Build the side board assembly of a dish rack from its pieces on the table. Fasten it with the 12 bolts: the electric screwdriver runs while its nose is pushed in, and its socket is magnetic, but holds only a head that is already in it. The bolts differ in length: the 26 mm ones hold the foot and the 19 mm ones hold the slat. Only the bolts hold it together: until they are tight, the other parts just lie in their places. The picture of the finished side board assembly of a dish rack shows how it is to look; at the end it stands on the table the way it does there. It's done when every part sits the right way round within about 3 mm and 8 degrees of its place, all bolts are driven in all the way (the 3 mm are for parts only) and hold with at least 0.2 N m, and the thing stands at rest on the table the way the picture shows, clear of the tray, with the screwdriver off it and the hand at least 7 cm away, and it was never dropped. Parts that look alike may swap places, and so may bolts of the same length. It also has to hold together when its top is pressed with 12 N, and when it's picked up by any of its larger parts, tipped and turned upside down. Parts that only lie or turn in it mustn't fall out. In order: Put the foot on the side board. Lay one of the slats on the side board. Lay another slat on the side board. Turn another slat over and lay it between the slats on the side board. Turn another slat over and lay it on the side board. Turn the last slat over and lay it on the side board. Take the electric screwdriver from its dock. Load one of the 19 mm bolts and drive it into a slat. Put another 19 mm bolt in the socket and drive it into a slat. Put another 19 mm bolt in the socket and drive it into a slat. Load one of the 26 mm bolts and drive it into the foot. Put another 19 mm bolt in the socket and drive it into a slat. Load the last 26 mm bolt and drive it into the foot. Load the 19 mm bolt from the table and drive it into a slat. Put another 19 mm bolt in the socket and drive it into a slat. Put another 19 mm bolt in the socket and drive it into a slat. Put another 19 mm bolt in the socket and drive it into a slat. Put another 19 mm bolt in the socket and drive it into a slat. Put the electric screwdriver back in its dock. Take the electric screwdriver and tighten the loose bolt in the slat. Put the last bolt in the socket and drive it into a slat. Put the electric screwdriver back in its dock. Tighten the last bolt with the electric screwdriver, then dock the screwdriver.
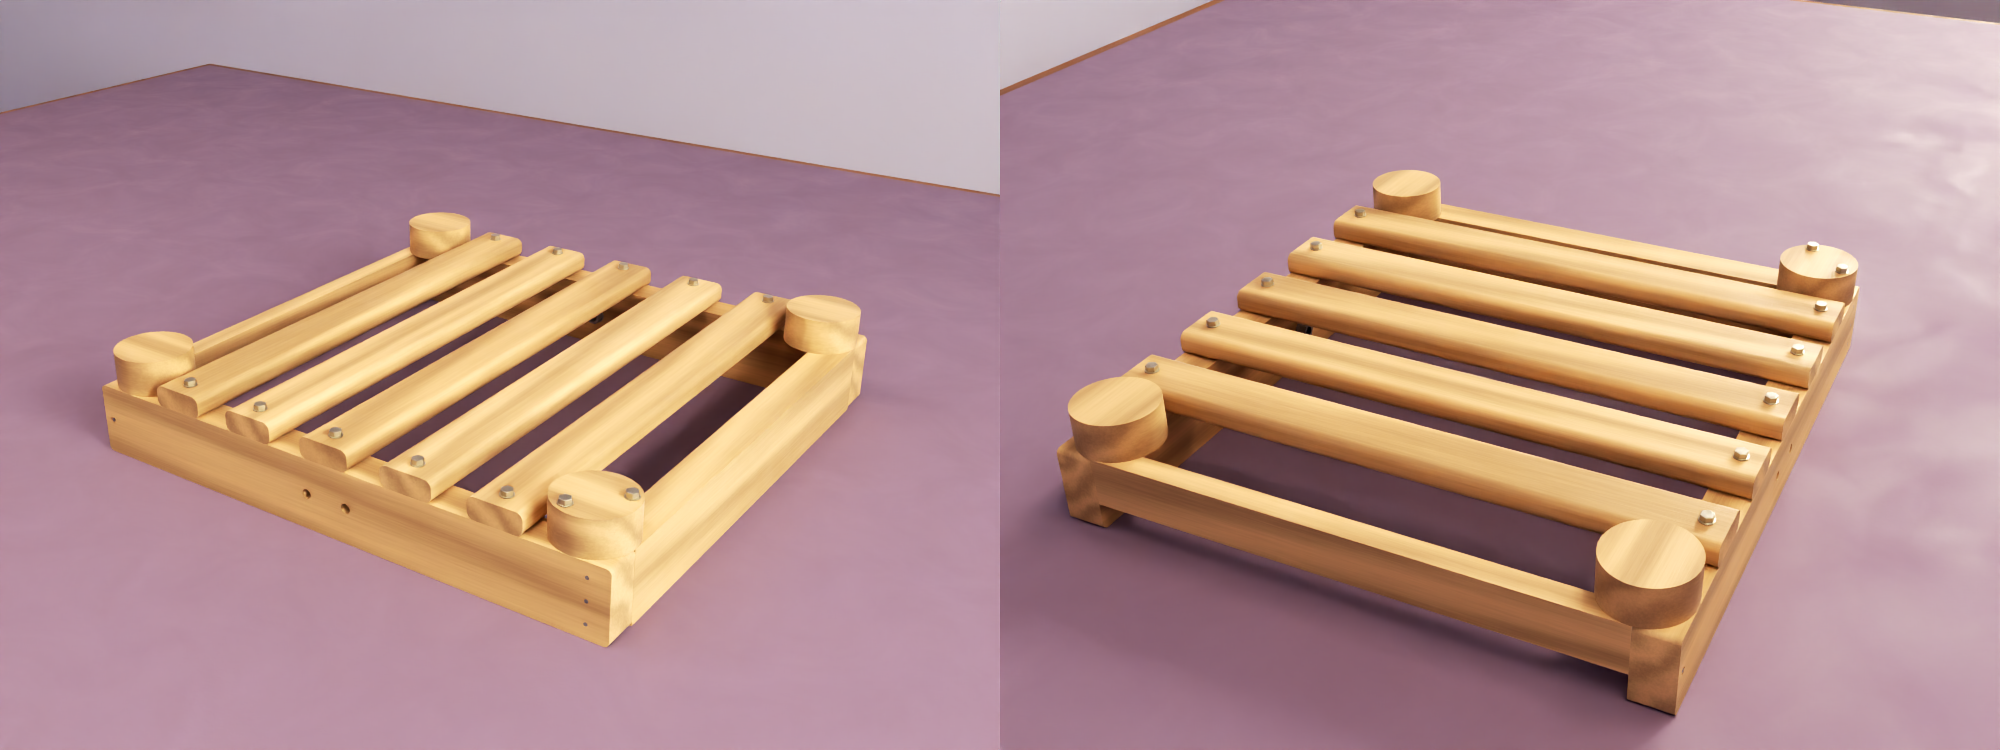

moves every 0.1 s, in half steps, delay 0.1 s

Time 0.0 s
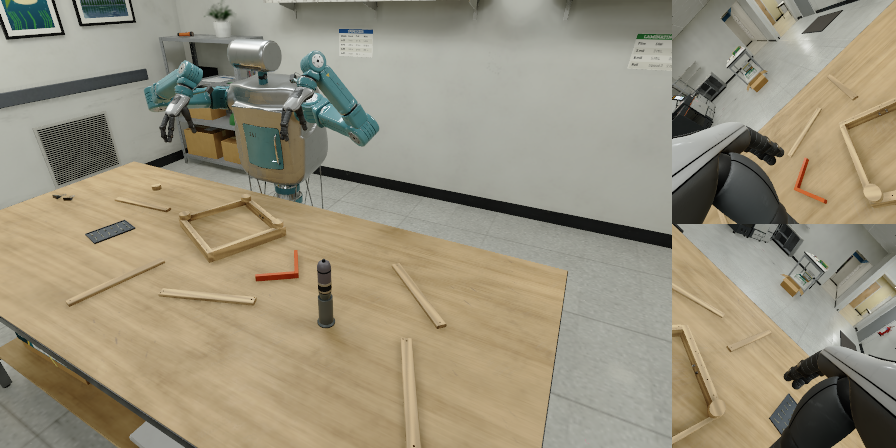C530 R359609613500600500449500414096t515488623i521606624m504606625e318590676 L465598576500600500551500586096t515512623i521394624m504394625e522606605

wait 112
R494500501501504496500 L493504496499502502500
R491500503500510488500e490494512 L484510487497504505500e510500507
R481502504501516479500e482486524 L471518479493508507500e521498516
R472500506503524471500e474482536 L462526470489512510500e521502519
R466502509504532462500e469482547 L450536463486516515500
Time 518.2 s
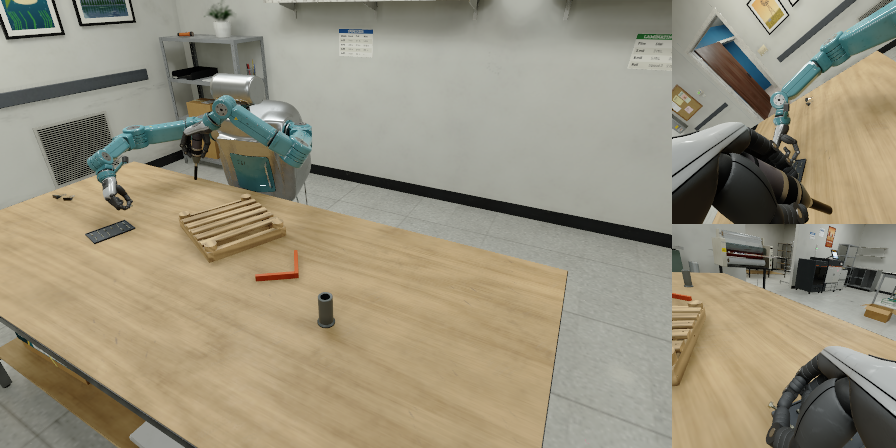C530 R302675599558582500498501400000t518539606i520551608m506545563e276635695 L370625607481598506598520491025t515476623i524438624m506435625e460624600

R548480565504504457500 L421496566496532517500
R547480567506502458500 L427504560497530515500
R542484563506502461500 L437510552496526514500
R541488558505502463500 L448516543497520512500e458516509
R539490554506502466500 L456518534498514511500
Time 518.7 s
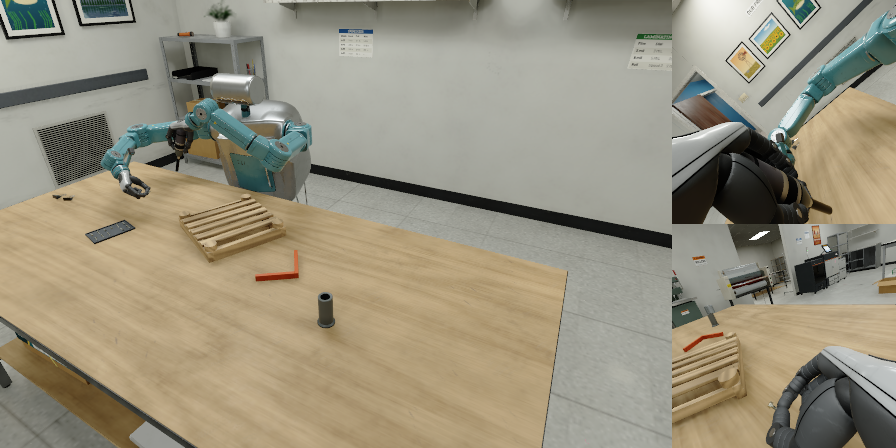C530 R315669616583555501496507400000t518539606i520551608m506545563e273639711 L349625624469595510587532464025t515476623i524438624m506435625e443628602

R535492549505502470500 L467518524498510506500
R533492545503500473500 L478516515
R528494537504500476500 L488512507499502502500
R525498531503500481500 L494510501
R521500526502500482500
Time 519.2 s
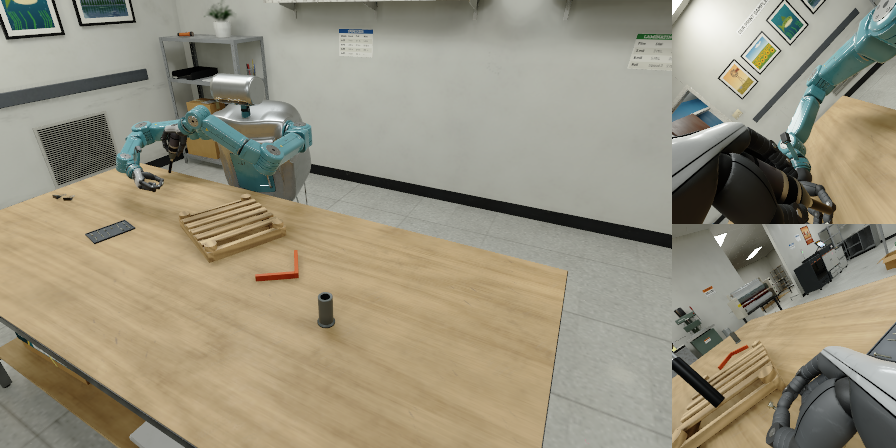C530 R325666628595531501497512401000t518539606i520551608m506545563e273639723 L341630629465593511582536456025t515476623i524438624m506435625e437631604

R516500523502500487500
R511500517501500491500
R511500512500500493500
R507500507501500496500
hold
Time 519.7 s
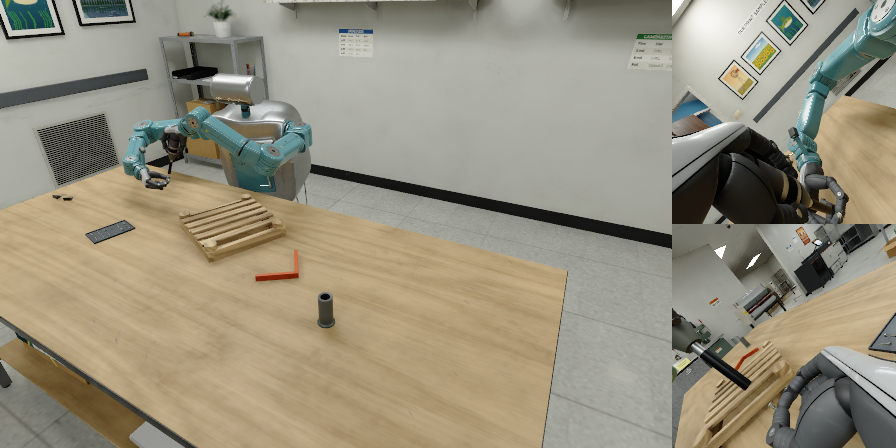C530 R329665634598521501498514401000t518539606i520551608m506545563e274639727 L341631629465593511582536456025t515476623i524438624m506435625e437632604

R500500500
hold
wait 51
L501502503
L499508504
L499514504
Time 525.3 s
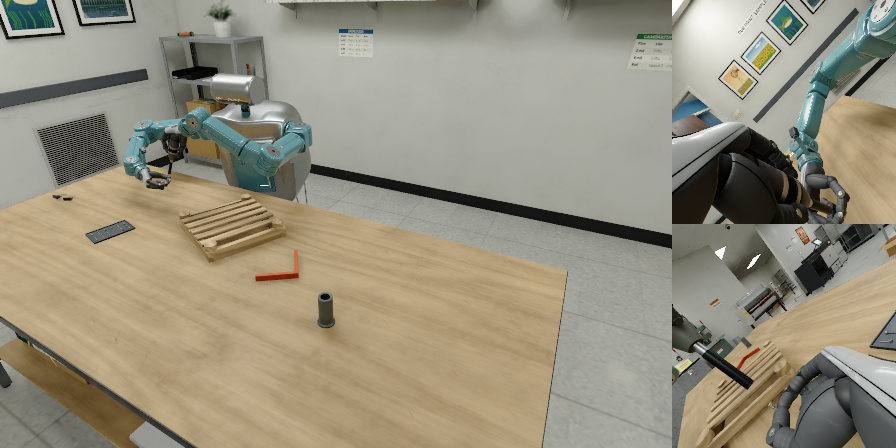C530 R330665634598520501498514401000t518539606i520551608m506545563e274639727 L341631630465593511582536456025t515476623i524438624m506435625e437632604

L501516506
L499516504
L496516502
L496512502
L495508504
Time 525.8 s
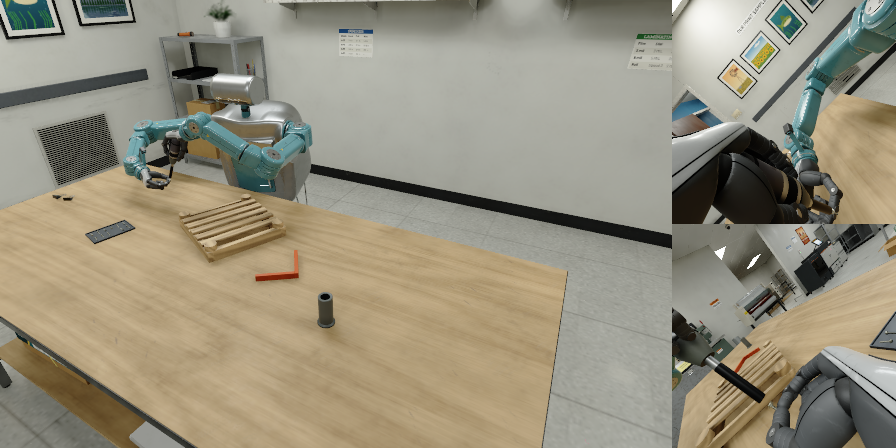C530 R330665634598520501498514401000t518539606i520551608m506545563e274639727 L340636631465593511582536456025t515476623i524438624m506435625e437635604

L496504502
L497504501
L499502502
hold
hold
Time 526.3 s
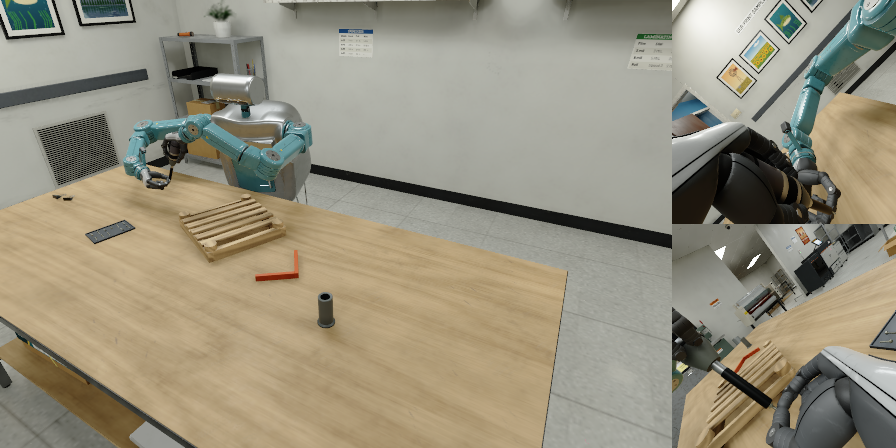C530 R329665634598520501498514401000t518539606i520551608m506545563e274639727 L340637631465593511582536456025t515476623i524438624m506435625e437636604

hold
hold
hold
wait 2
L500500500500502500500
L500500500492520505500
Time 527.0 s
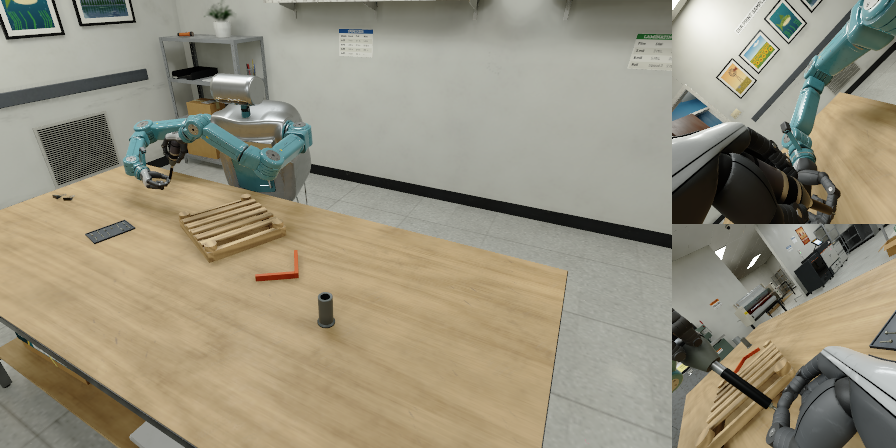C530 R329665634598520501498514401000t518539606i520551608m506545563e274639727 L340637631465593511582536456025t515476623i524438624m506435625e436636604

L502502501481544507500
L501502503476558508500
L501502503473562509500
Rt501505498 L502502504472562510500e467468514
R500498500 L503502502475560510500e476450511
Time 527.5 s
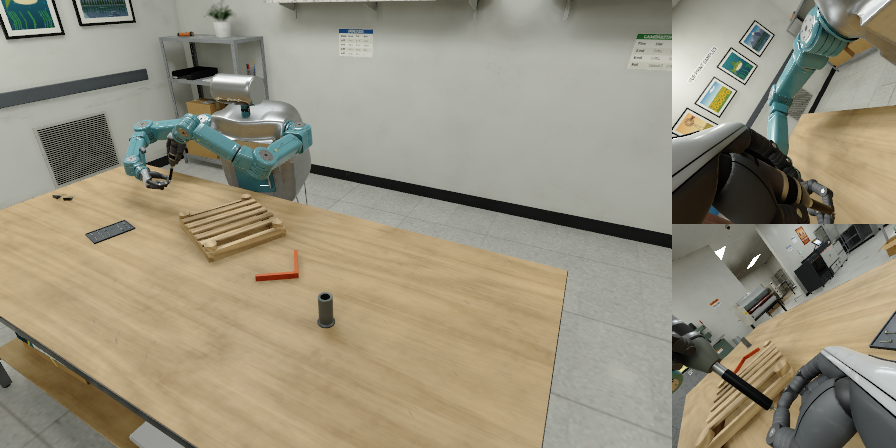C530 R329665634598520501498514401000t518539606i520551608m506545563e274639727 L340638631463593509553529420025t515476623i524438624m506435625e429636607

L504500498481540507500t503468488e488456507
Rt501505497 L502498497493516503500e499474502
L499496497508484495500e523484491
L497498498520456492500
L496498499525442490500
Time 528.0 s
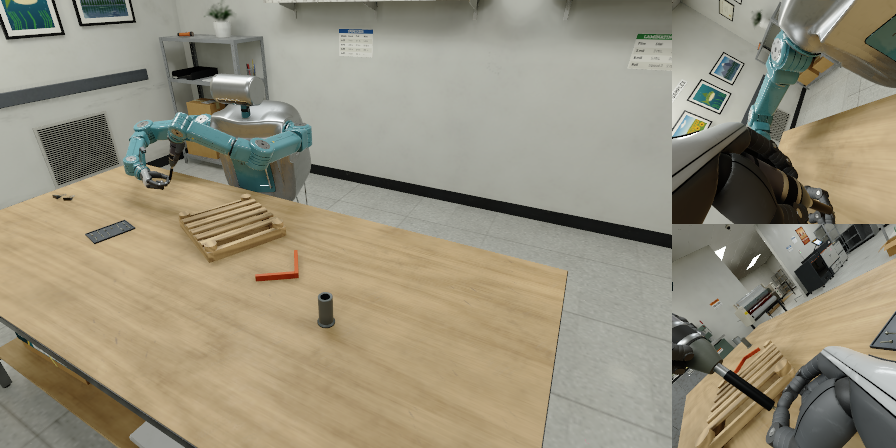C530 R329665634598520501498514401000t518539606i519552608m506545563e274640727 L340638631463592509540524412025t515476623i524438624m506435625e428628607

L496498502527438491500e551496481
L498498503527438491500
L499498502527440491500
L500498500528440490500
L500500500528440490500
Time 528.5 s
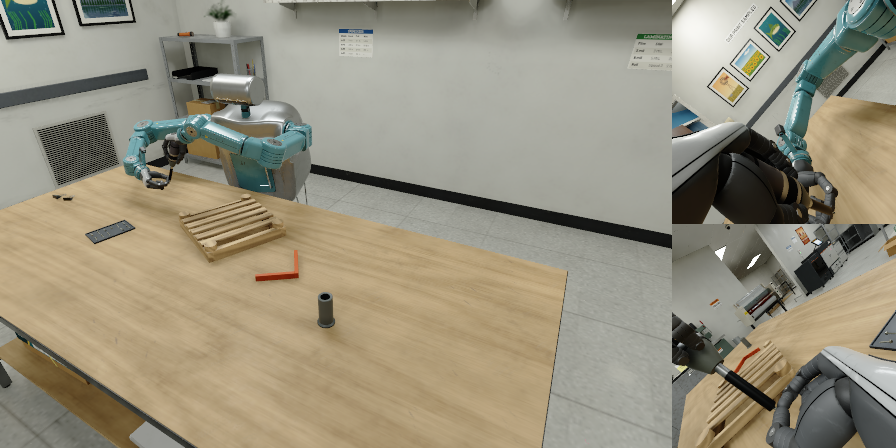C530 R329665634598520501498514401000t518539606i519552608m506545563e274639727 L339638631465593511581536454025t515476623i524438624m506435625e440625603

L500500500527440491500
L501500498527438491500e519458503
L499500497528438490500
L498498496528440490500
L497498498519460493500
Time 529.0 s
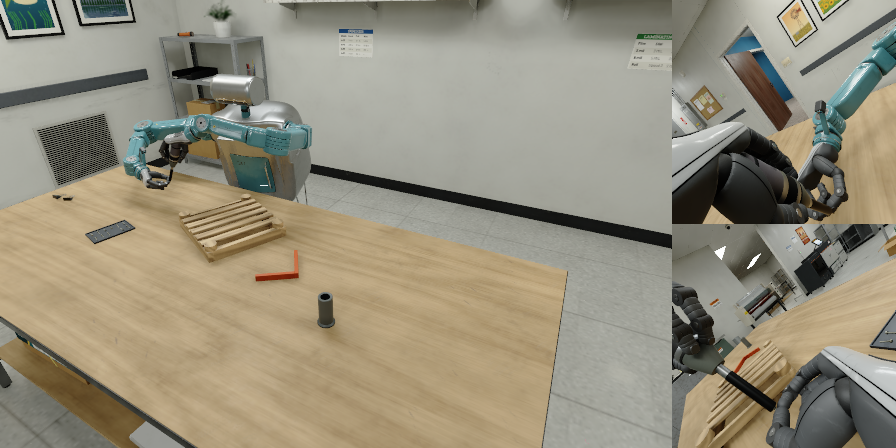C530 R330665634598520501498514401000t518539606i519552608m506545563e274640727 L339639631466593515594532513025t515476623i524438624m506435625e446615603

L497498501
L499498502493516503500
L501500503481544507500
L502500504476558508500
L502500501475560510500
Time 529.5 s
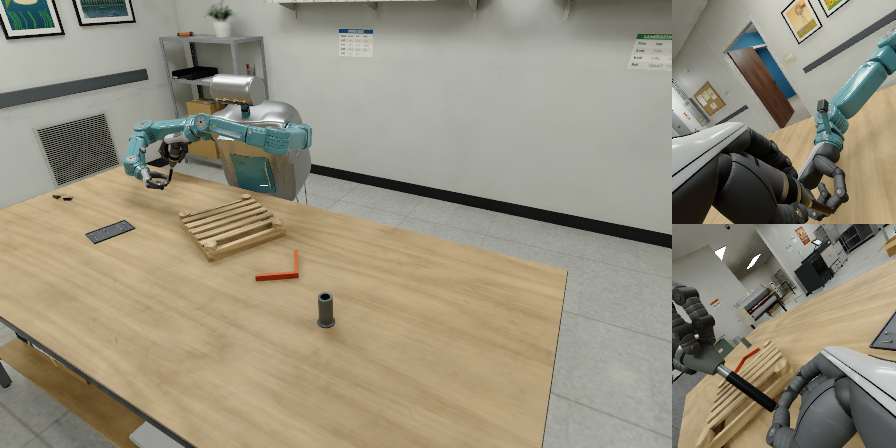C530 R329665634598520501498514401000t518539606i519552608m506545563e274640727 L339639631466593514594534505025t515476623i524438624m506435625e446614603

L501500503475562510500e485538497
L503500502475560510500
L503494502481542507500
L504488501
L506484499
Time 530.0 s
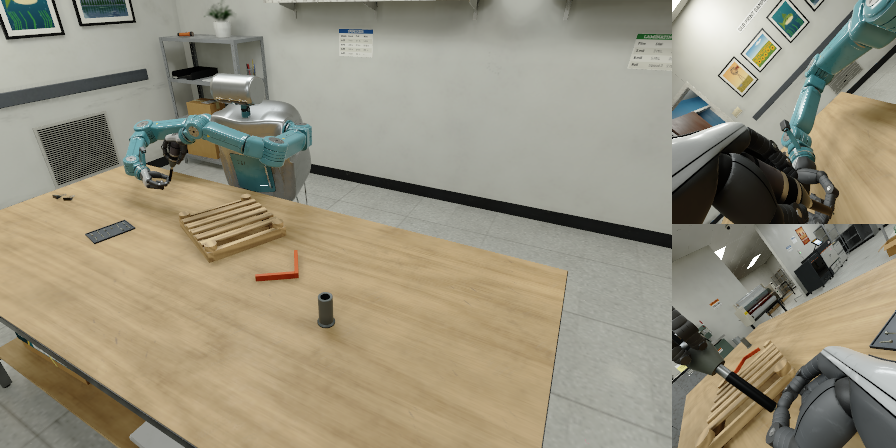C530 R329665634598520501498514401000t518539606i519552608m506545563e274639727 L339638631465593512582536456025t515476623i524438624m506435625e442624602

L508482498
L509480497e507486500
L509478497m499521489
L508474495
Rt500504499i501496498 L505474496
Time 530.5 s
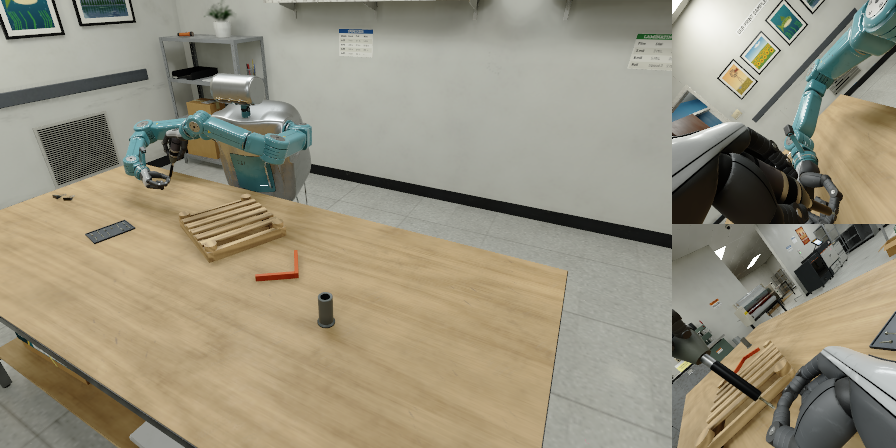C530 R329665634598520501498514401000t518540605i520551608m506545563e274639727 L341634631465593511582536456024t515476623i524438624m505435625e443621602

L502480497
R502500501
Rt500504498
Ri500496497
hold
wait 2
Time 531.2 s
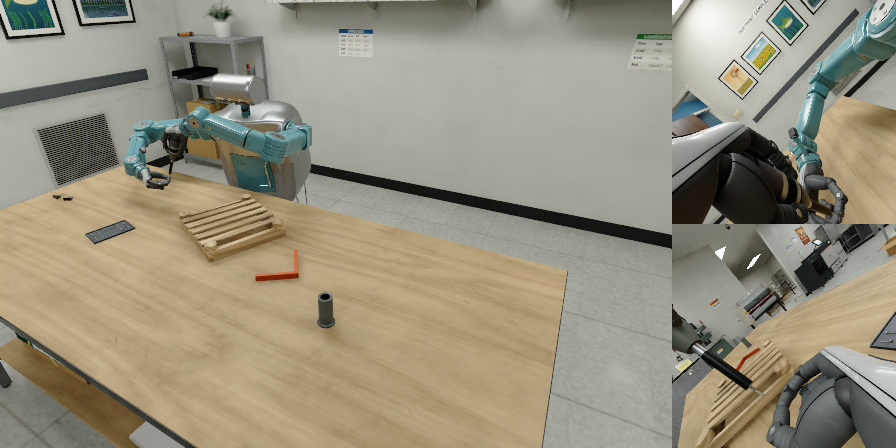C530 R330665634598520501498514401000t518540606i520551608m506545563e274639727 L342631630465593512582536456024t515476623i523438624m504435625e443620603

hold
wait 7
Lt502469488
hold
hold
hold
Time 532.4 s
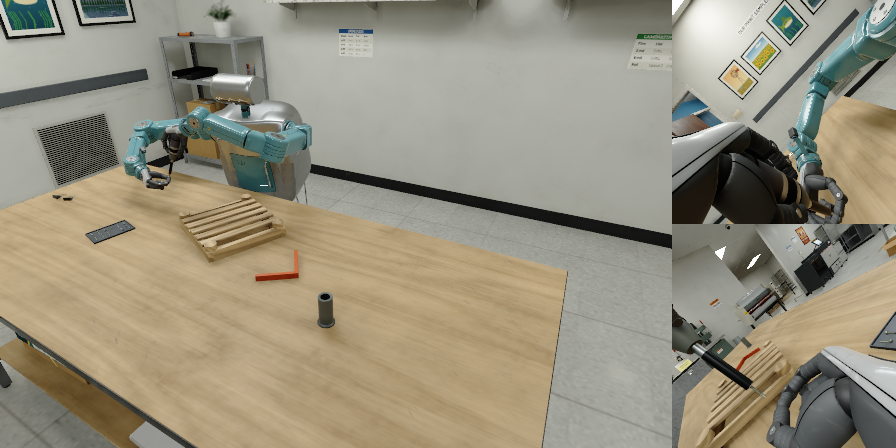C530 R330665634598520501498514401000t518540606i520551608m506545563e274639727 L342631630465593512582536456024t514476623i523438624m504435625e443620603

hold
hold
hold
hold
hold
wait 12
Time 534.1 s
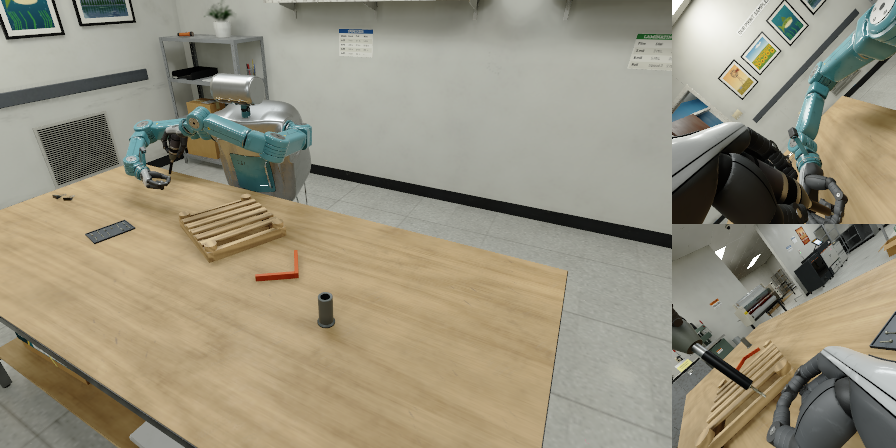C530 R330665634598520501498514401000t518540606i520551608m506545563e274639727 L342631630465593512582536456024t514476623i523438624m504435625e443620603

hold
hold
Lt501469488
hold
hold
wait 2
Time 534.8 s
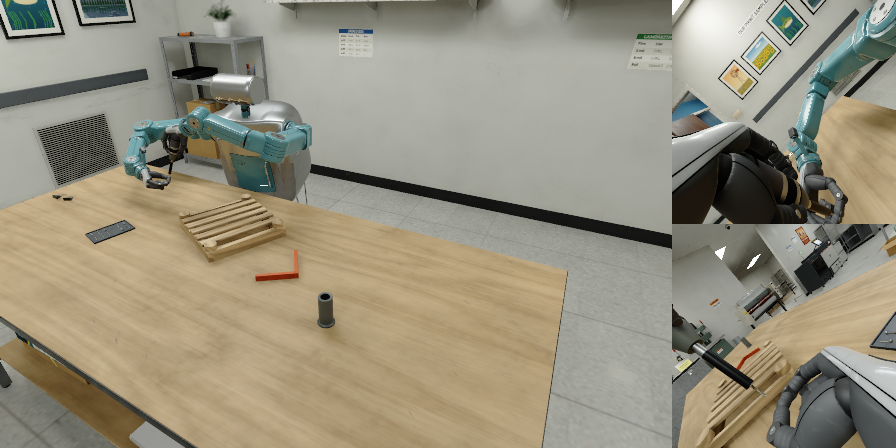C530 R330665634598520501498514401000t518540606i520551608m506545563e274639727 L342631630465593512582536456024t513476623i523438624m504435625e443620603

hold
R497500501 L502496501
R494500501 L503492499
R488500500t500503499i500496498 L509488497
R477500495502502504500t500504498i500496497 L520486494498500499500
R467500488506502509500 L534486491498502496500
R460498476511506517500t500502498i500499498m500500502 L548484488497502493500e535484497
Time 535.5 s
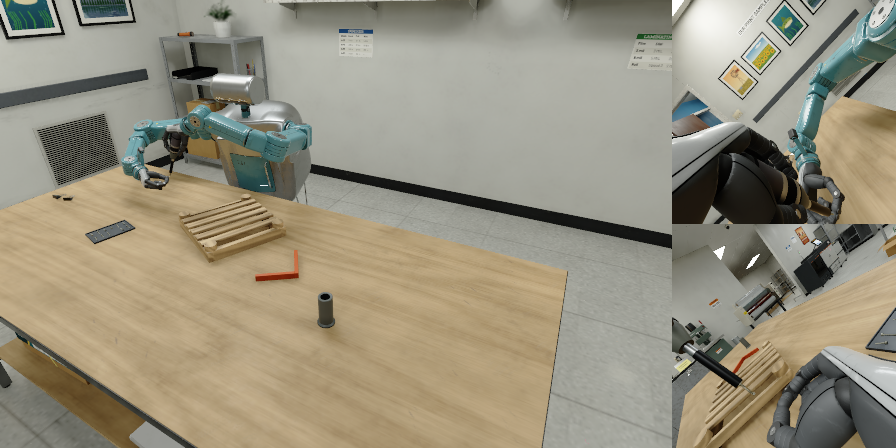C530 R327665634598521501498514401000t518540606i519551608m506545563e274639727 L344629629465593511582536456024t513476623i523438624m504435625e445619602

R456500464517508525500t500499500i500503500m500499504 L561486483497502491500
R459500454522512536500t500495500i499507500m500499510 L579490478496502488500
R458502444525518543500t500495501 L592494472494502487500
R457504438525522545500 L601500473493502486500e573494498
R456510440525524545500m500500502e499474440 L602504476494502484500
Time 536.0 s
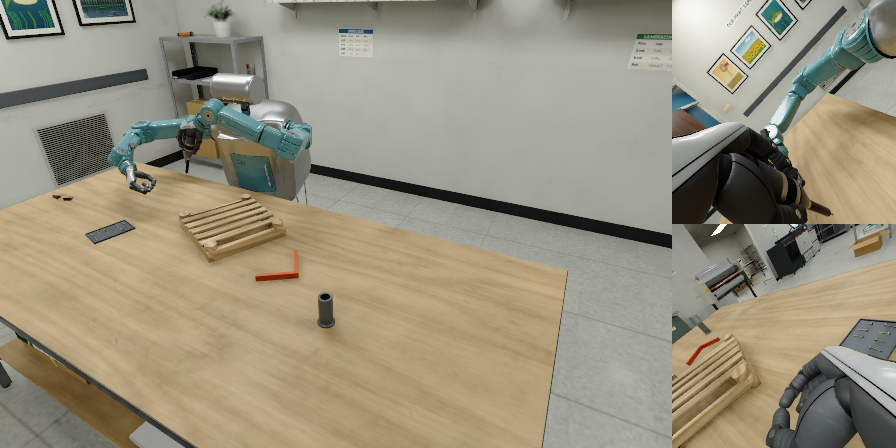C530 R315667623589545498483528405000t518537606i518557608m506543572e273637720 L362627624474596508584527454024t513476623i523438624m504435625e458617601

R457514438524528547500m500500501 L600508475495502482500t503469489
R460514438521530548500m500500501 L600510475493502481500
R460520440518532545500 L599516474493502481500
R460524440516534544500 L594520473494502484500e565506514
R463524443514536545500 L596522474494502484500
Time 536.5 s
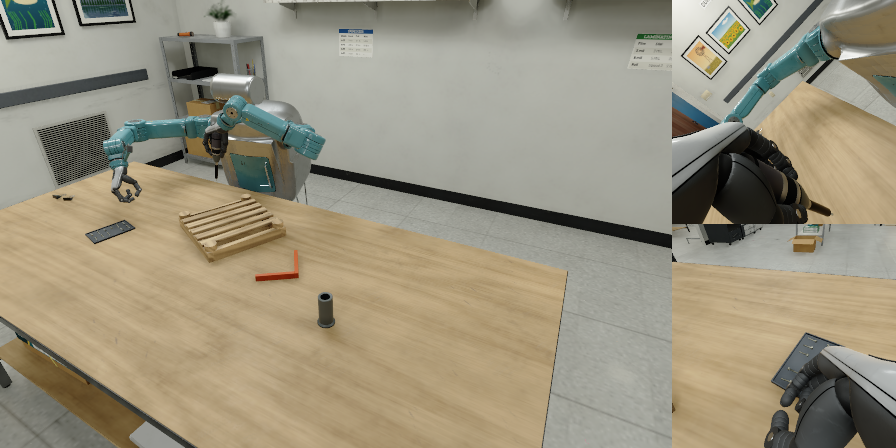C530 R303671607562578491448533421001t518535607i518559608m506543574e274631703 L389630617488599502587512451024t514476623i523438624m504435625e477618602

R466526446510536543500 L596526477495502482500
R471534453506532538500 L587532480495502485500
R476540460504528531500 L573536483496502488500e553514521
R484542473503520521500e520502455 L556536487498502489500
R490536482503512514500 L541532489497502491500
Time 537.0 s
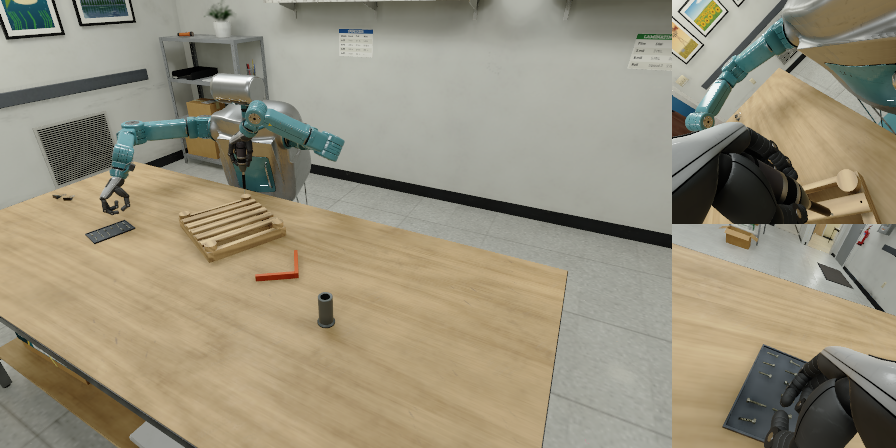C530 R293680593528595485419515444001t518535607i518559608m506543574e280628686 L413638611500600498586499450024t514476623i523438624m504435625e494622608

R495524492 L526526493497502493500
R500518500 L518522495
R501510503 L508518498i497515495
L503512499
L500504500
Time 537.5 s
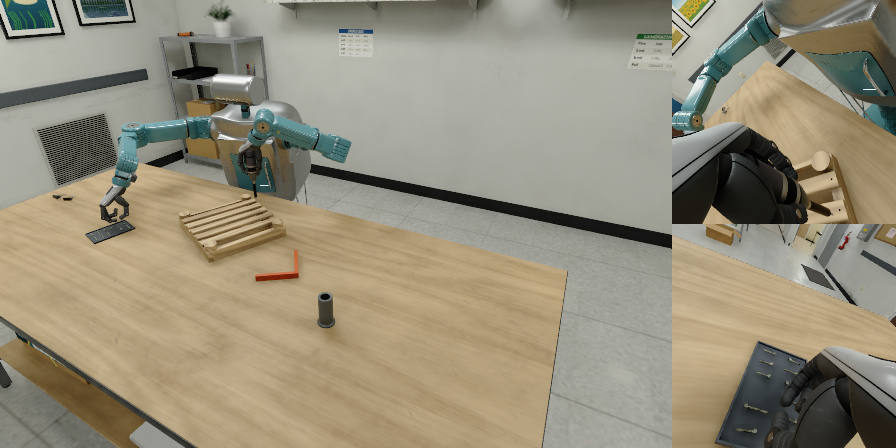C530 R291686591522596485415511449001t518535607i518559608m506543574e282629682 L420645609505600496586494449024t514476623i523438624m504435625e499625610

Lt502469489
hold
hold
Li499514494
hold
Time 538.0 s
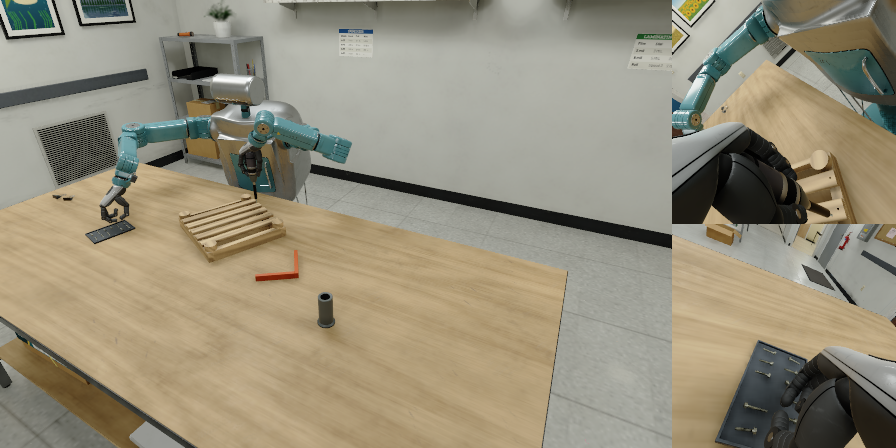C530 R291686591522596485415511448001t518535607i518559608m506543574e282629682 L420646609505600496586494449024t513476623i522438625m504435625e499625610

hold
hold
Li498515494
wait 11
Lt502469488
hold
hold
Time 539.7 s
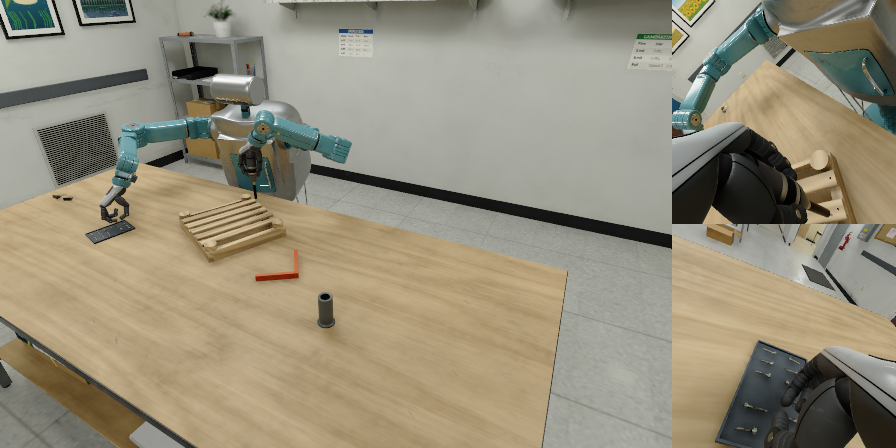C530 R291686591522596485415511448001t518535607i518559608m506543574e282629682 L420646609505600496586494449024t513476623i522438624m504435625e499625610

hold
hold
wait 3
Lm501522488
hold
Lt502469489
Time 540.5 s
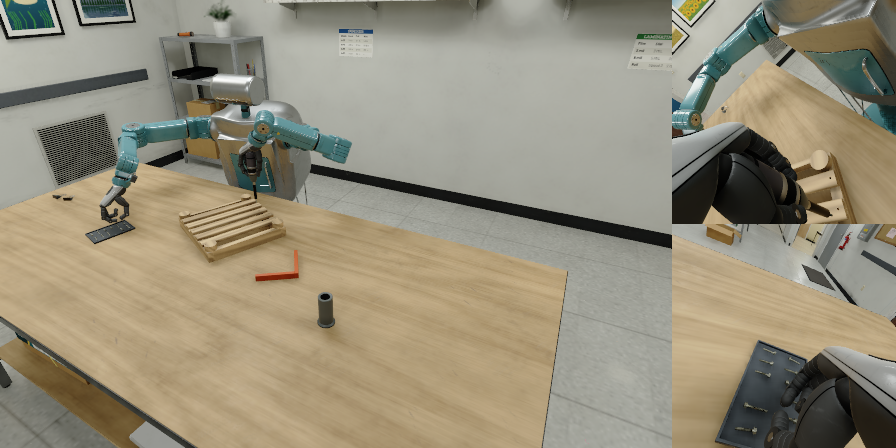C530 R291686591522596485415511448001t518535607i518559608m506543574e282629682 L420646609505600496586494449024t513476623i522439624m503435625e499625610

Lm505523487
hold
hold
Lt502469489
Lt501469489
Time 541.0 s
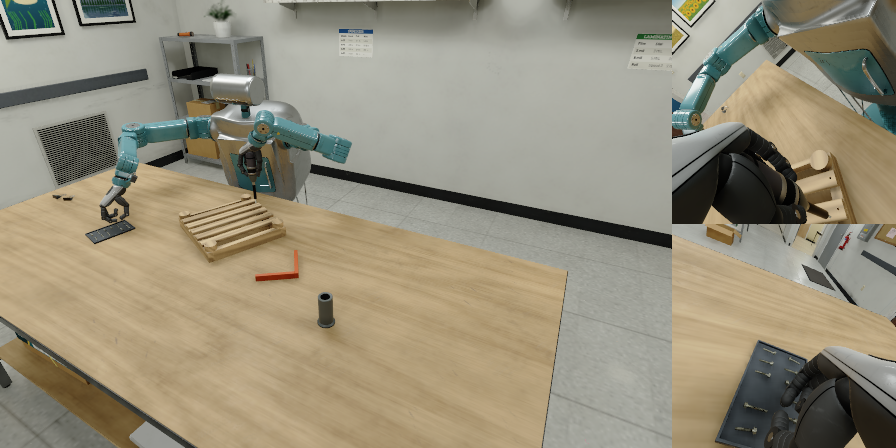C530 R291686591522596485415511448001t518535607i518559608m506543574e282629682 L420646609505600496586494449024t513476623i522439624m501436624e499625610

Lm504522488
L502502508
L504508519i499514495m506523488
L502508518i499512495m506523487
L502506508
